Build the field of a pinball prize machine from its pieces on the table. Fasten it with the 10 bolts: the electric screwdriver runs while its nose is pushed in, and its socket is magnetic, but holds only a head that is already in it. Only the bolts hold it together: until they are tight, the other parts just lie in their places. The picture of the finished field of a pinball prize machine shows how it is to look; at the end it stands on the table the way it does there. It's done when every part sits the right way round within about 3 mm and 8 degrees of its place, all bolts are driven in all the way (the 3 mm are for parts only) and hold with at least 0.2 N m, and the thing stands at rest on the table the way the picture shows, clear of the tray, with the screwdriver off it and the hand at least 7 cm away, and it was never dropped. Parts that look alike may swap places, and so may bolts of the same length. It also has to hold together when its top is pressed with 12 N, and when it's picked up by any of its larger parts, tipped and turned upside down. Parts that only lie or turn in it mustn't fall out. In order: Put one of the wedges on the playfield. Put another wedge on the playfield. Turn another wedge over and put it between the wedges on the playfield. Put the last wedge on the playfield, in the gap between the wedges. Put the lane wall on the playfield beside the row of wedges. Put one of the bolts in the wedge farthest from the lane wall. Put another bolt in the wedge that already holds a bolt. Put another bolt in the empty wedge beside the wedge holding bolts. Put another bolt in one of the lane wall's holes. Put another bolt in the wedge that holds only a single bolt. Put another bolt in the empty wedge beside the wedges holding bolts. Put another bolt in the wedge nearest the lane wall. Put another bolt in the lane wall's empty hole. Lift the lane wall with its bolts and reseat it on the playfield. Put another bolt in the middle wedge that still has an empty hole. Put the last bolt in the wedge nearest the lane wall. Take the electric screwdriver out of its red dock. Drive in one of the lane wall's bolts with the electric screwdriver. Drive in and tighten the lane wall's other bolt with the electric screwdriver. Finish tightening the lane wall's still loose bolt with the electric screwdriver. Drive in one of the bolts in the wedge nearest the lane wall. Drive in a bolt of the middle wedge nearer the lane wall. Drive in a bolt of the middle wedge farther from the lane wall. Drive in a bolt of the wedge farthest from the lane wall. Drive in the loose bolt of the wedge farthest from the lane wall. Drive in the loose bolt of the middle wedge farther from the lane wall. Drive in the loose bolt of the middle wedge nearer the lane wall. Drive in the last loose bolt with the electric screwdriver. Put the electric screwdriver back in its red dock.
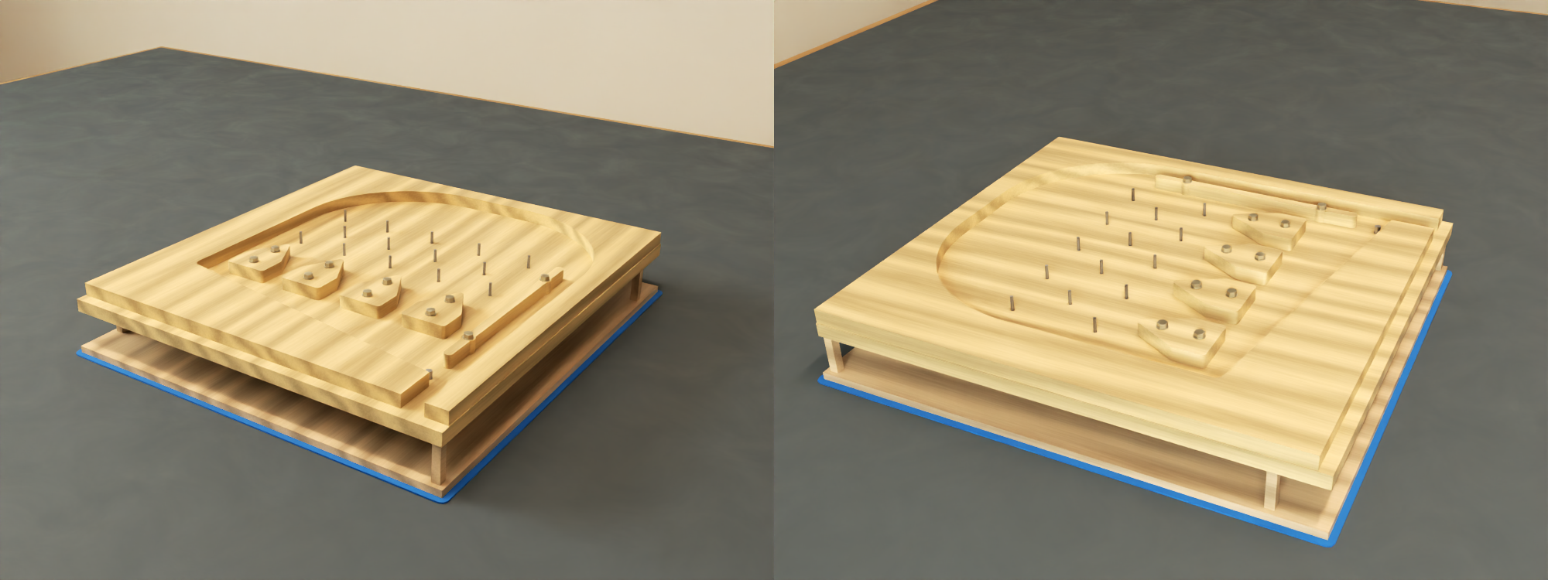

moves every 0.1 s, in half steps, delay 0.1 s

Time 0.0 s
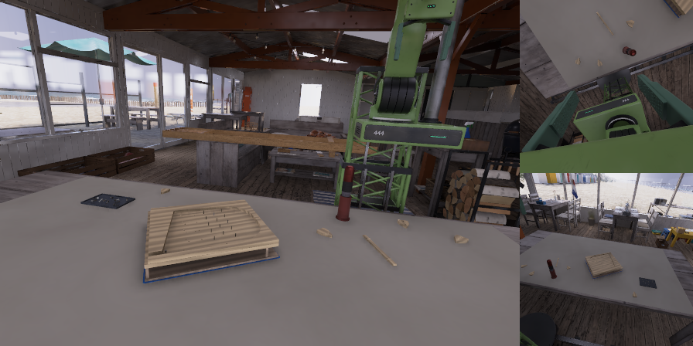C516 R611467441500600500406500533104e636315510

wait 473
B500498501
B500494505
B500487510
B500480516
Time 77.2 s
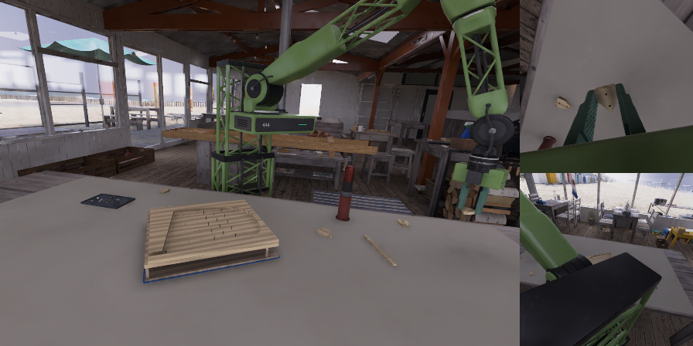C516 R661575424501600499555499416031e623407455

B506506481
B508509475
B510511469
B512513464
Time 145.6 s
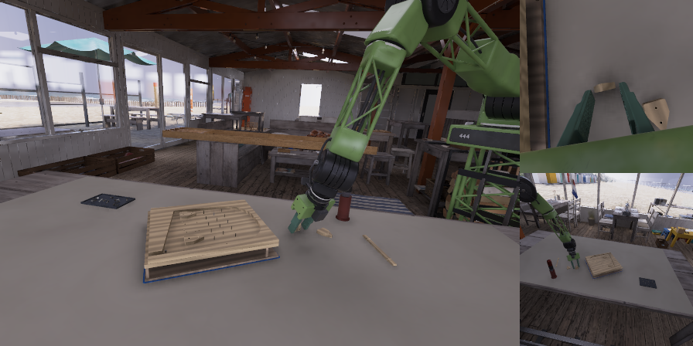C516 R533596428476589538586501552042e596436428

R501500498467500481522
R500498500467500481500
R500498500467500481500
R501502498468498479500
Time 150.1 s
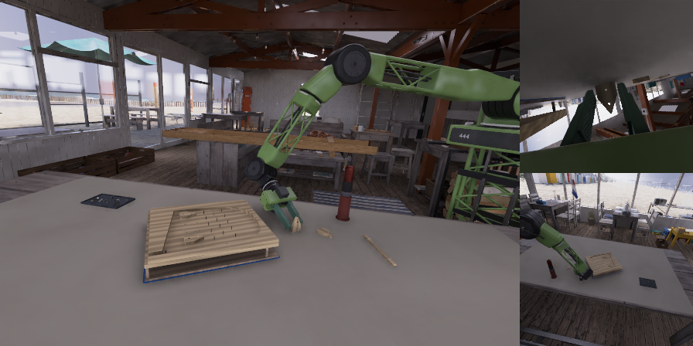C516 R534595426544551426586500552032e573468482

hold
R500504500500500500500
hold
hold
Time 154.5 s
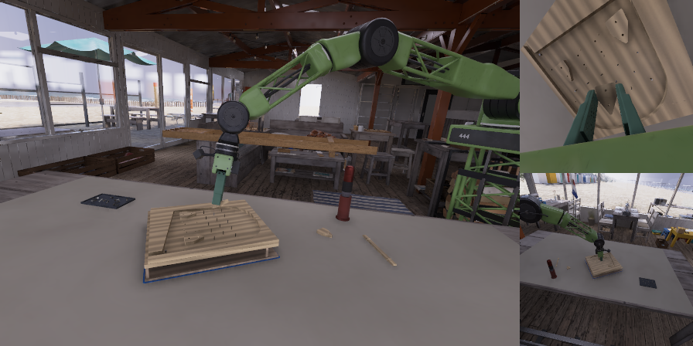C516 R472575416483596479494520598031e579457457

R447514490509482530500
R447518490509482530500
R449522491510482528500
R457524493510484525500
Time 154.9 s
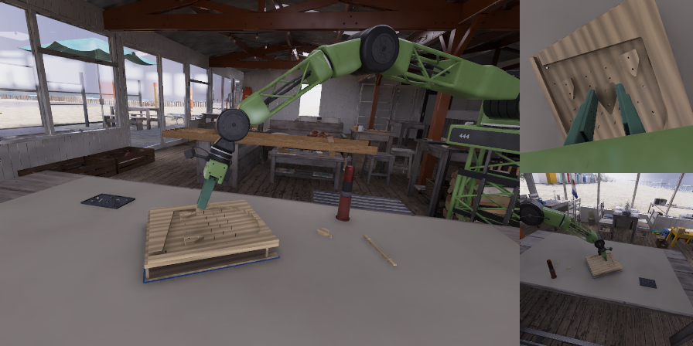C516 R460577413465592482476510597031e579462454

R466526494506488520500
R474526495504492517500
R485518497503494509500
hold
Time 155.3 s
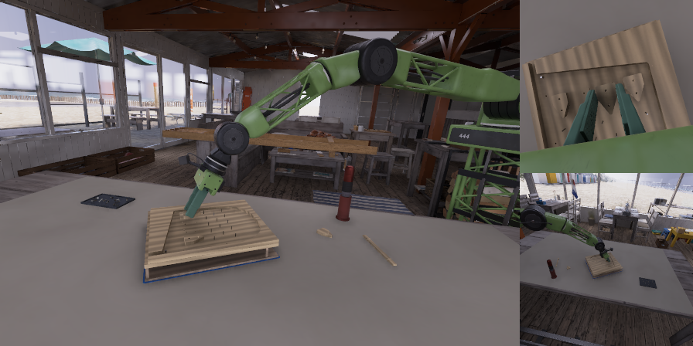C516 R453582412453587483466500594031e579470453

hold
hold
hold
hold
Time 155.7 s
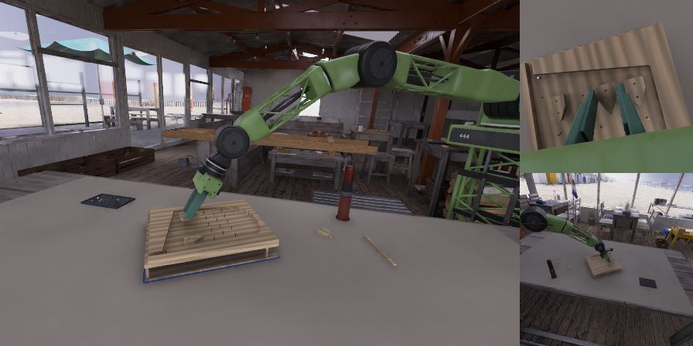C516 R452583412452586483465499594031e578471452

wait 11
R500502500
R500506500
R498510499498500499500
R498512499
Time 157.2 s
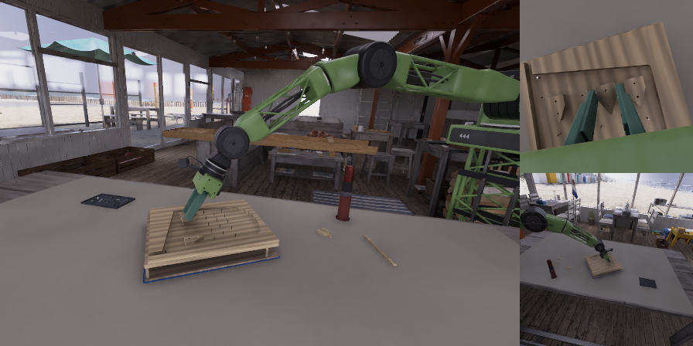C516 R452583412452586483465499594031e578472452

R500514500
R500512500
R500510500
R500508500
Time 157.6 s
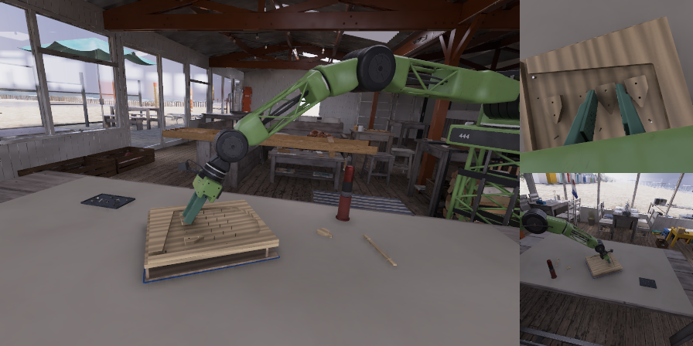C516 R452586412453586482465500594031e578474453

R500508500
hold
hold
hold
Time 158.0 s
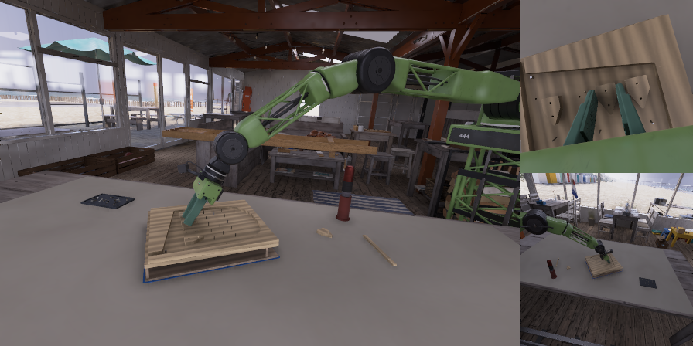C516 R452587411453586482465500594031e578476453

hold
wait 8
R500502500500500500515
R500502500500500500505
hold
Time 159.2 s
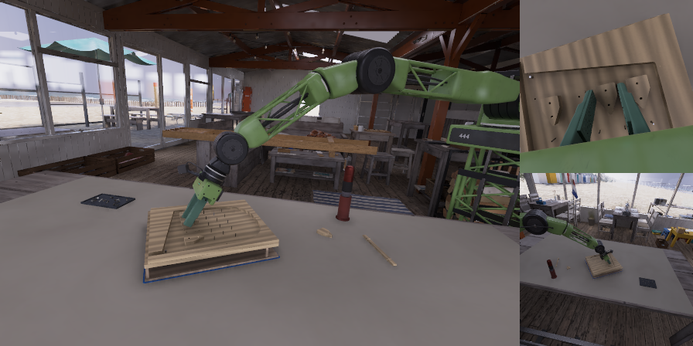C516 R452587411453586482465500594041e578476453

hold
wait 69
R500492500
R502482501
R509470501499504497500
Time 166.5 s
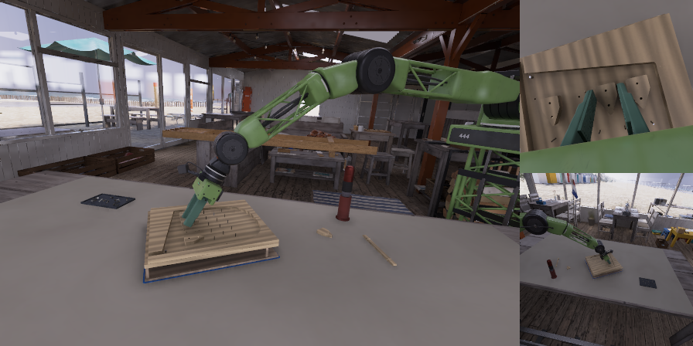C516 R452587411453586482465500594036e578475453

R519464503499506497500
R534462506499512494500
R549462508498518492507
R567472510498524489500
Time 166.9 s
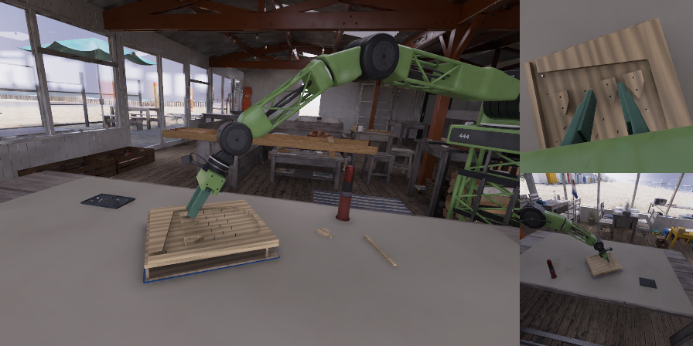C516 R456580412454587484470501595036e579464452

R583482511497530486500
R594490513495534485500
R597498513496534483500
R598502514496534483500
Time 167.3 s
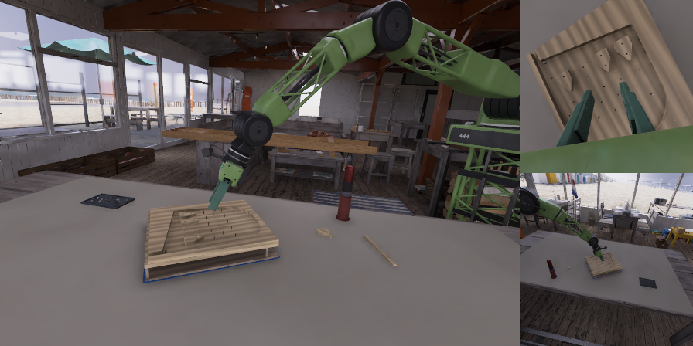C516 R472575415458590490490506599043e584445450

R598506514496534483500
R597506515496536483500
R598510514496536483500
R598510514496534483500
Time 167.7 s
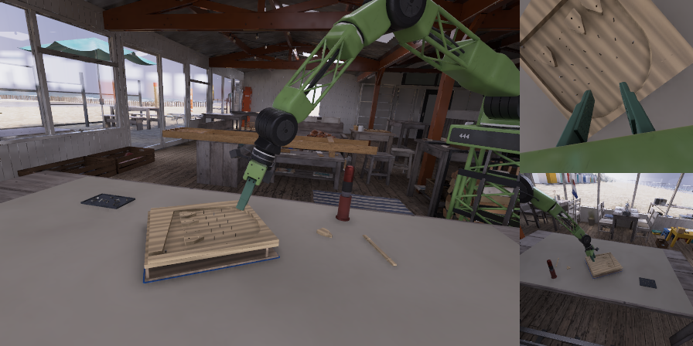C516 R493576418467594496516509598043e589432447

R600512515496534483500
R598514514496536483500
R598516514495536482500
R598518514495534482500
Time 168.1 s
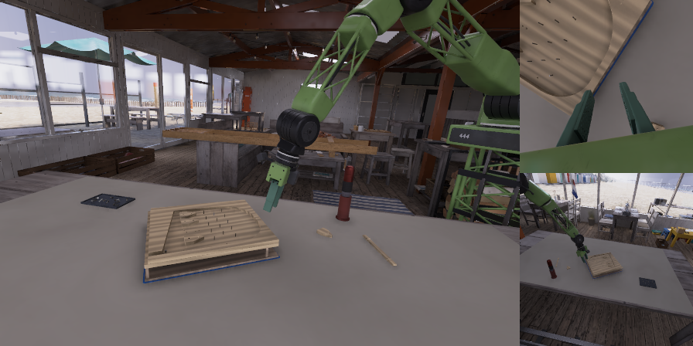C516 R513578421477597500541510591043e593424445

R598518514496534483500
R599524512496534483500
R597526513496534483500
R588528512495532485500
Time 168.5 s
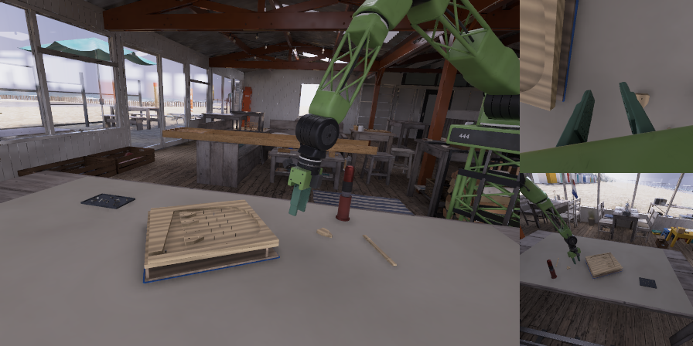C516 R534582424488599501563507577043e595419444

R576528508497528486500
R562528507498522489500
R546524506498516492500
R524514504
